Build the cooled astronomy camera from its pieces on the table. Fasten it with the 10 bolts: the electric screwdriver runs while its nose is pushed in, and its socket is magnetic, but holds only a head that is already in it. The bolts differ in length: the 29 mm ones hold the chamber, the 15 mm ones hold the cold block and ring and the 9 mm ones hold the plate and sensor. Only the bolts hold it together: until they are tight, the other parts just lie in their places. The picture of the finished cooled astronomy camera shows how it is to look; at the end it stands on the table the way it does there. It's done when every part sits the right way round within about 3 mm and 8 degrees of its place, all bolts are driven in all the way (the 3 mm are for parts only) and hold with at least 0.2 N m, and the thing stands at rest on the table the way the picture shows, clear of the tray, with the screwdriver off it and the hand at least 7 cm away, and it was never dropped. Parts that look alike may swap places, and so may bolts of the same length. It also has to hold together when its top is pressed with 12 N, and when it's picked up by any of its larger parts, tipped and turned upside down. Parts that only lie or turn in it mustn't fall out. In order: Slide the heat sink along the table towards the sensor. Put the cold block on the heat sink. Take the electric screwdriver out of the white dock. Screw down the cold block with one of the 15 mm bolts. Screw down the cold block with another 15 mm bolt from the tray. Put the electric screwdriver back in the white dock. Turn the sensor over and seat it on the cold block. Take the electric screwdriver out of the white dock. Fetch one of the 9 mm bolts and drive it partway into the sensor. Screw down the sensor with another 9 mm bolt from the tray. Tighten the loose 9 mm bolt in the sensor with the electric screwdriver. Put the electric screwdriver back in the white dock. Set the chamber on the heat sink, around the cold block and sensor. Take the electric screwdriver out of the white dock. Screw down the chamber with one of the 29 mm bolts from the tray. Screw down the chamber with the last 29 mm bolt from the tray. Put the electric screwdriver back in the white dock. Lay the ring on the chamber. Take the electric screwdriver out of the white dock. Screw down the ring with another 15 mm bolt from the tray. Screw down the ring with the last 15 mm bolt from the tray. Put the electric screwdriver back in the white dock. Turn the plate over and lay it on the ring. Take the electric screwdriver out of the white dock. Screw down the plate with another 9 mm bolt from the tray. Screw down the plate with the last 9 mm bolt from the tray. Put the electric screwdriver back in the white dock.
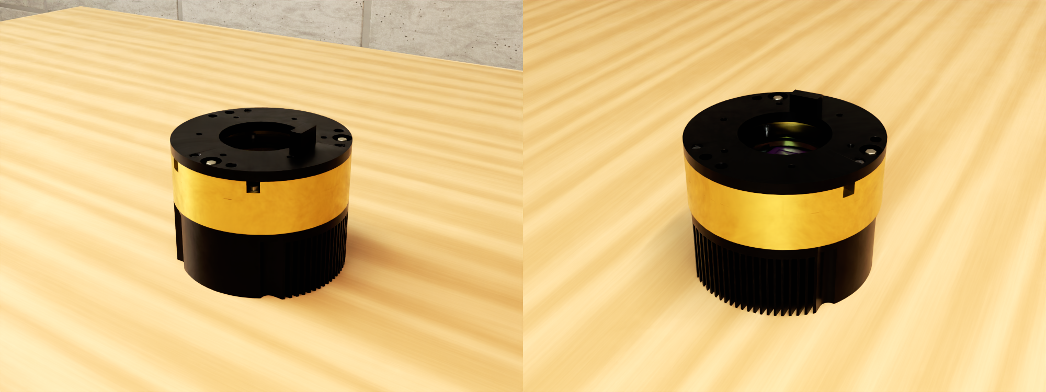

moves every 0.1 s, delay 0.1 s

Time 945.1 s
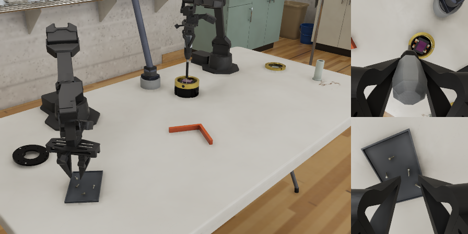C527 R430668478502600501403501525030 L514619649499600497498503600033

L501479505
hold
L501478505
hold
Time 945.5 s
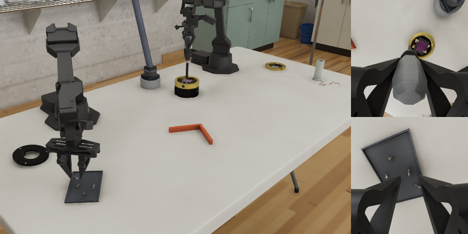C527 R430668478502600501403501525030 L514620649499600497498503600033

hold
hold
hold
hold
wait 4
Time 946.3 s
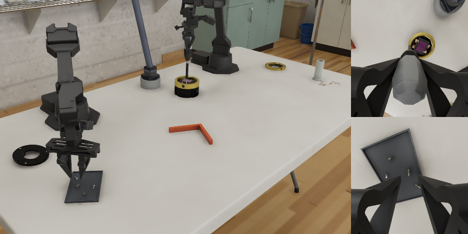C527 R430668478502600501403501525030 L514620649499600497498503600033

hold
hold
hold
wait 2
L502477504
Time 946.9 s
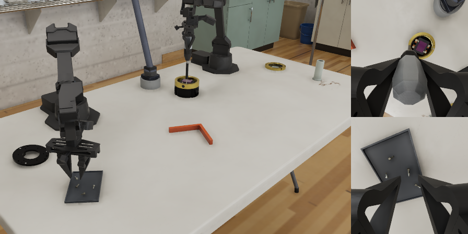C527 R430668478502600501403501525030 L514620649499600497498503600033

L501481504
L501486504
L501489504
L501489504
